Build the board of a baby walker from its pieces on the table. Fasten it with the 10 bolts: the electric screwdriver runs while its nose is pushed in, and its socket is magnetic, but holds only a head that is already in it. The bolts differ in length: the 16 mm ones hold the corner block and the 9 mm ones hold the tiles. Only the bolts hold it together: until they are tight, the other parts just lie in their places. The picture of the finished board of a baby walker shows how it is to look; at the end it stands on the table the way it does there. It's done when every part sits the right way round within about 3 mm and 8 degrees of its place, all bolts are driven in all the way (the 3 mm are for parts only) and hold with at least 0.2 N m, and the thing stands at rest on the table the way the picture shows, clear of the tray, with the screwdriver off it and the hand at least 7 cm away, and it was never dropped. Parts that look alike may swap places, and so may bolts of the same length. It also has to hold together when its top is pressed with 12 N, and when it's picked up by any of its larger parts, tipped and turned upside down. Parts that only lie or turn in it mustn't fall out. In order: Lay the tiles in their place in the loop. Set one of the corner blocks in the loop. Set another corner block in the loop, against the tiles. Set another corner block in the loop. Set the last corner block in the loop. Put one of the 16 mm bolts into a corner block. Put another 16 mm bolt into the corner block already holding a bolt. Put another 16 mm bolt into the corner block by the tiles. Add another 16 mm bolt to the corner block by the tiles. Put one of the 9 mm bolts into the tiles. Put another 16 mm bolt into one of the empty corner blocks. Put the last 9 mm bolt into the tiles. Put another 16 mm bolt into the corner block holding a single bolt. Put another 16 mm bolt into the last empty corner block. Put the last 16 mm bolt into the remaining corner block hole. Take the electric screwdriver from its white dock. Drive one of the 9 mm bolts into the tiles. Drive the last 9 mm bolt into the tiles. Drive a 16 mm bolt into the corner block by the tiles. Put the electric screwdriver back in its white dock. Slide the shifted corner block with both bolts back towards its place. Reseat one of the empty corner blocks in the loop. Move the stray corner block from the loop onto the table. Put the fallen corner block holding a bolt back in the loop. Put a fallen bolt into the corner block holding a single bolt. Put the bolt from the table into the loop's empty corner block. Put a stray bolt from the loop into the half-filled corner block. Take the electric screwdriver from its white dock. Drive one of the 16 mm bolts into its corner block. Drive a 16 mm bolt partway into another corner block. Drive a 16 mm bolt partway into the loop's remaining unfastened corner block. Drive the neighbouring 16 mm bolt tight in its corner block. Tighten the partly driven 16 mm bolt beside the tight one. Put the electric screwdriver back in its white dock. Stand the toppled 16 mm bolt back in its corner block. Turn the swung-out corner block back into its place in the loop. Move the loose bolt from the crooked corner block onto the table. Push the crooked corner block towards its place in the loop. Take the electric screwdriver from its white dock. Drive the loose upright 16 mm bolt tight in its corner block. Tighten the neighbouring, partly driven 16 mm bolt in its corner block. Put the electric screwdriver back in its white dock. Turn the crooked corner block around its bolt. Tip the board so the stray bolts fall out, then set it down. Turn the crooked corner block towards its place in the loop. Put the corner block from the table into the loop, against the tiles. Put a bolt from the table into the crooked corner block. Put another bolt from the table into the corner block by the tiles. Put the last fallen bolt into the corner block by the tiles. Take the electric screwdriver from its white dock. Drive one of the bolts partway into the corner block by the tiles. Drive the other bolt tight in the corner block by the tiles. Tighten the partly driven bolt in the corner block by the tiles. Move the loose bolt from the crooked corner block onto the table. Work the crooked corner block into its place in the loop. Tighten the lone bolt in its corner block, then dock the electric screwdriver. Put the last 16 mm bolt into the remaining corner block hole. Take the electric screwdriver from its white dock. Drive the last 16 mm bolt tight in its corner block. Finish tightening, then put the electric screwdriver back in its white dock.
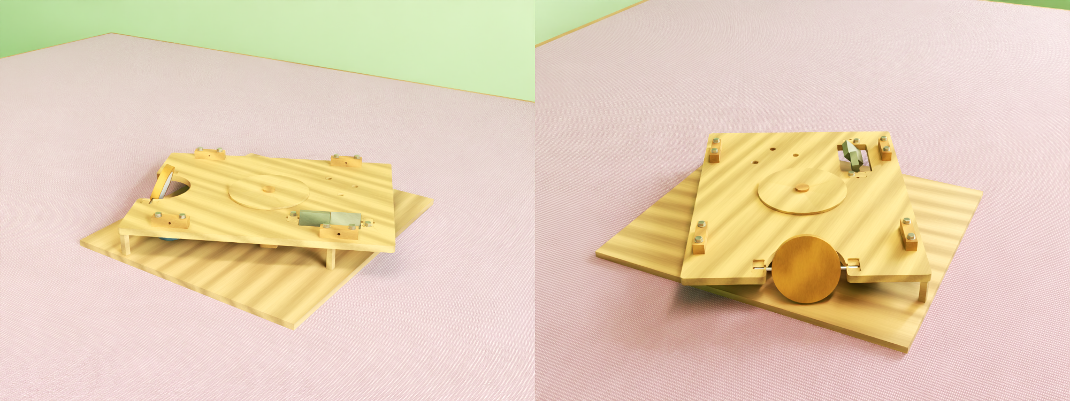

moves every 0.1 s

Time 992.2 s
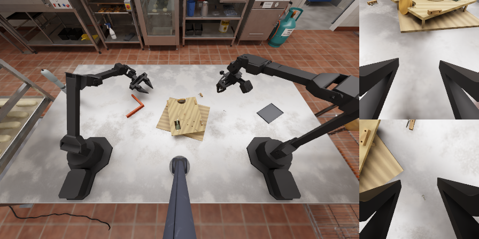C560 R556634370487598517572497569043 L449658391576548457451500413048 E500560

R488496513502489498500 L510451497504500505500
R486497515502484496500 L516452491503501510500
R483497516502480496500 L522463483503501515500
R482498517502478496500 L524475478502501519500
